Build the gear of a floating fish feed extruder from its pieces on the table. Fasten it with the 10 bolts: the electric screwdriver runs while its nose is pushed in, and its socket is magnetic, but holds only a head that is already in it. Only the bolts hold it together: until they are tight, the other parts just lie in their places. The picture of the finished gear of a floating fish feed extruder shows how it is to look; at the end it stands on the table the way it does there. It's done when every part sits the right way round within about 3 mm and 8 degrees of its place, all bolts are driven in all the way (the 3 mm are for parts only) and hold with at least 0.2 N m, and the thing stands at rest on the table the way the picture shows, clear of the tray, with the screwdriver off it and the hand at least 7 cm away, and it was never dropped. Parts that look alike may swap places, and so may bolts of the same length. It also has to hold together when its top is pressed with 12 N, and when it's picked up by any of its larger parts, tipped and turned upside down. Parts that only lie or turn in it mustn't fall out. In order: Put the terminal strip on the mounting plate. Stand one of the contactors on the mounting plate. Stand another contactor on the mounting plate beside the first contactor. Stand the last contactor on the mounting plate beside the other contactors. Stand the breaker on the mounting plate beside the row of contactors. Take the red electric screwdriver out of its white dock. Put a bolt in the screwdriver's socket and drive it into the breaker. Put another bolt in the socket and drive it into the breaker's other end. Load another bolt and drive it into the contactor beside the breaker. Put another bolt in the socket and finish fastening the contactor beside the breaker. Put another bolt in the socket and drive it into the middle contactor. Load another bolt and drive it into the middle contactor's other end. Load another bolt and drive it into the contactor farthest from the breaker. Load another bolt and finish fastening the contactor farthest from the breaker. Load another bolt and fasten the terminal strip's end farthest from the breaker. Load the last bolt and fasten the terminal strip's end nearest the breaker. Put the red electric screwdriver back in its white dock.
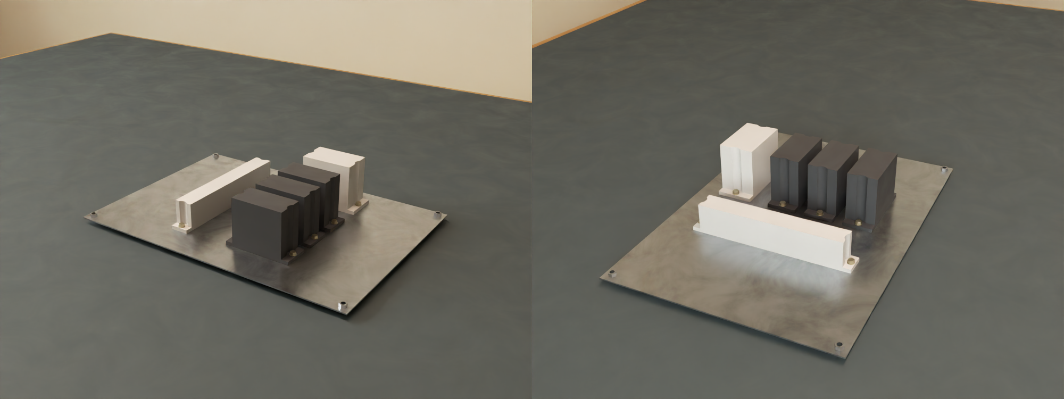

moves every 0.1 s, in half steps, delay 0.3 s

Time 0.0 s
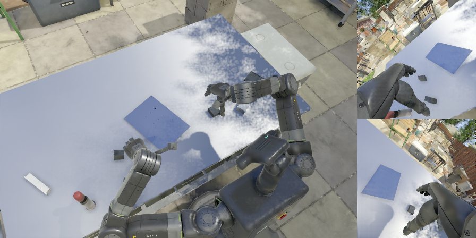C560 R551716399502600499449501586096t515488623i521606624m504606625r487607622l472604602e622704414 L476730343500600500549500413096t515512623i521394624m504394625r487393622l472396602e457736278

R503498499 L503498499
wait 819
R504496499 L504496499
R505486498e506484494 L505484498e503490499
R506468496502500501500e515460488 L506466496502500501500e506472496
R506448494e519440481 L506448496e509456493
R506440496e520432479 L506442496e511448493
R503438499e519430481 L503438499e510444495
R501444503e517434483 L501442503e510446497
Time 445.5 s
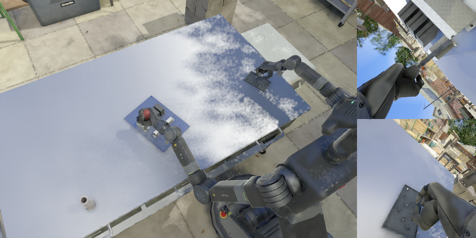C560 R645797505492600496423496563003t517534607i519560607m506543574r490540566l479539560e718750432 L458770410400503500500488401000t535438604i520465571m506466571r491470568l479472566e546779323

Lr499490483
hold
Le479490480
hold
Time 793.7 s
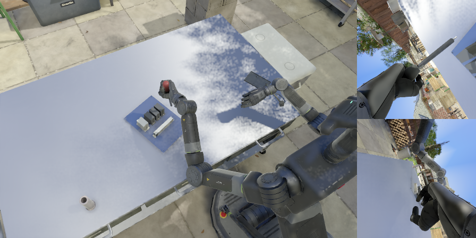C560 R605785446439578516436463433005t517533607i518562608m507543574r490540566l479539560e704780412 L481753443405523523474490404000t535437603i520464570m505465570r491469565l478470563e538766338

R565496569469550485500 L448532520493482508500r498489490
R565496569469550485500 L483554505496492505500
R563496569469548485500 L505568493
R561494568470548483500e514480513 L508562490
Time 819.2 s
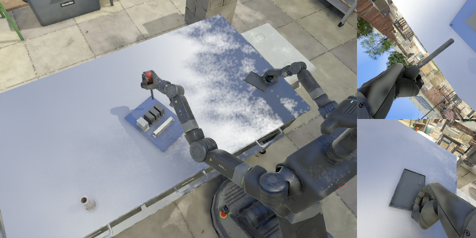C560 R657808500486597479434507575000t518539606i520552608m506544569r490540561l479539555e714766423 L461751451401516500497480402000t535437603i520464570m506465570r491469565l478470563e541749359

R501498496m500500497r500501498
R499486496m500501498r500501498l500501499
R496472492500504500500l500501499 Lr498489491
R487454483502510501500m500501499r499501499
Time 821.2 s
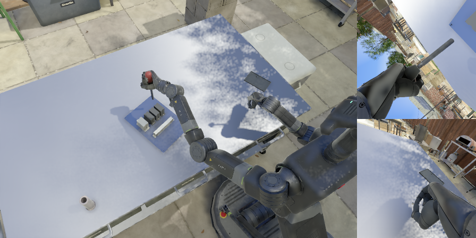C560 R618799451478597507520498598000t518539606i519552608m506545563r490543556l478542551e690789398 L461751451401517500497480402000t535437603i520464570m505465570r491469565l478470563e541749359

R499526496
hold
R503504499
hold
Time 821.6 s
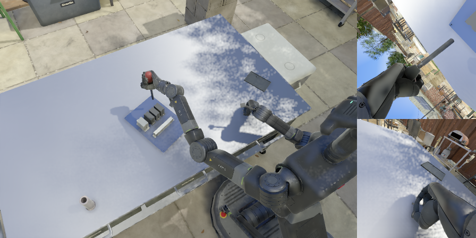C560 R614808446479597509529497596000t518539606i519552608m506545563r490543556l478542551e685792391 L461752451401517500497480402000t535437603i520464570m505465570r491469565l478470563e541749359

Ll500489485
Lm501491486
hold
hold
hold
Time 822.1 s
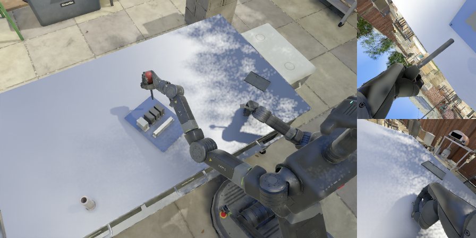C560 R614809446479597509529497596000t518539606i519552608m506545563r490543556l478542551e686792391 L461751450401516500497480402000t535437603i520464570m505465570r491469565l478470563e541749359

Lm500490487
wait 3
Lm499490487
hold
hold
Lm500489488
Rt500503499i500498499
Rt500501500i500499500
Rt500499500i500501500
Rt500498500i500502500
Rt500497500i500503500
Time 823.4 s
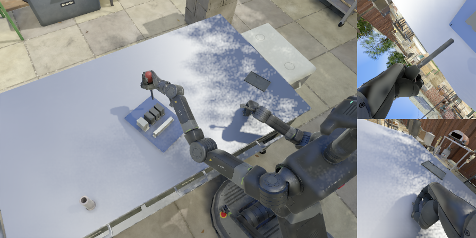C560 R614809446479597509529497596000t518539606i519552608m506545563r490543556l478542551e686792391 L461751451401517500497480402000t535437603i520464570m506465569r491469565l479470563e541749359

Rt500496500i500503500
Rt500490502i499509500m500499504r500499502l500499502
Rt499489503i498510500m500498507r500498506l501497503
Rt499490503m500498507r500499504l501498505 Li501493487m500489489l499489485
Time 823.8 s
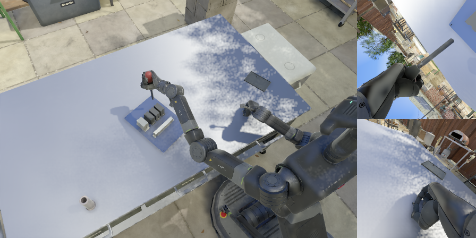C560 R614809446479597509529497596000t518538605i519554608m506545563r490543556l478542551e686792391 L461751451401517500497480402000t535437603i520464570m506465569r491469565l479470563e541749359

Rt499492502i500501500m500500506r501497504
R501492498m500501505r500498504l500500502
R501476496i500498500m500500502l500500502
R501462496502494501500t499498501m500500502r500500502 L503496499m499489488
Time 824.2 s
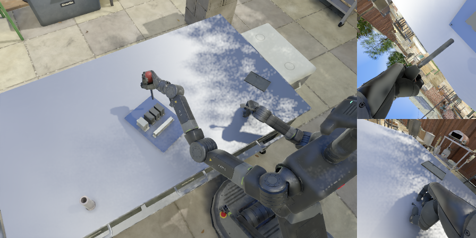C560 R614808447478597509529497596008t518530606i518564608m506543570r490542560l479539555e686792391 L461751451401516500497480402000t535437603i520464570m506465569r491469565l478470563e541749359

R501460498503480499500t500505498r500500502l500500502
R500468500503464499500t500507498
R499480504504450499500r500501501l500500502e550488532
R501490504504442499500r500501501
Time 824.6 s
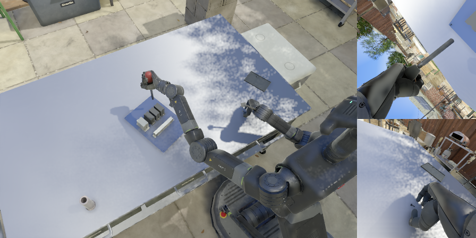C560 R614804446478597509526497597012t517526607i518562608m506543573r490539564l478539558e685792391 L461752451401517500497480402000t535437603i520464570m505465569r491469565l478470563e541749359

R499496504504440499500t500501500 Ll500489484
R499494504504440499500t500500501
R499494504504440499500
R499494504504440499500
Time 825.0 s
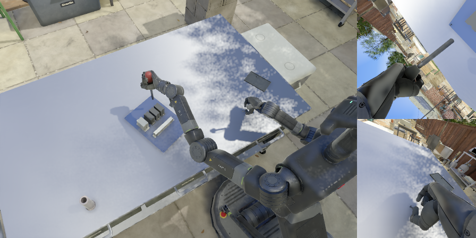C560 R613801447478597504492494600005t517532605i518562608m506543574r490540566l478539560e693790397 L461752451401516500497480402000t535437603i520464570m505465569r491469565l478470563e541749359

R499496504504440499500
R499496504504440499500
R497494503503442499500 Lm500489489
R497494501503440499500
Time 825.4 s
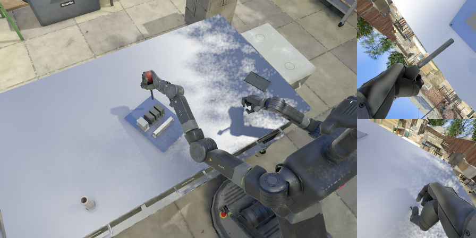C560 R613800447479598498453492588005t517532606i518562608m506543574r490540566l478539560e704785404 L461752451401516500497480402000t535437603i520464570m505465569r491469565l478470563e541749359

R497494501503440499500
R497496503504440499500 Ll499489484
R497494503504440499500
R497494503504440499500
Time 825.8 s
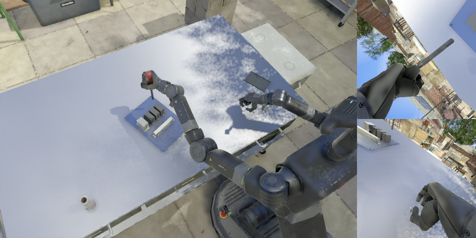C560 R612800448482598492422491562005t517532606i518562608m506543574r490540566l478539560e711777412 L461752451401516500497480402000t535437603i520464570m505465569r491469565l478470563e541749359

R497494503502440501500
R497496501503440499500
R496494501504442499500
R496494501504440499500
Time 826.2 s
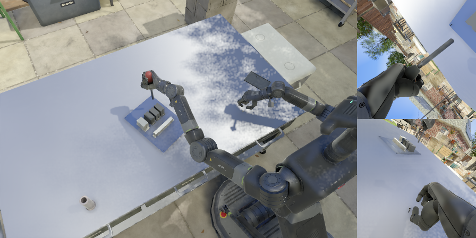C560 R611799449487599489404490525005t517532606i518562608m506543574r490540566l478539560e713770420 L461751451401516500497480402000t535437603i520464570m505465569r491469565l478470563e541749359

R496494501504440499500
R496494501504440499500
R496494501505440498500
R496494501505440498500
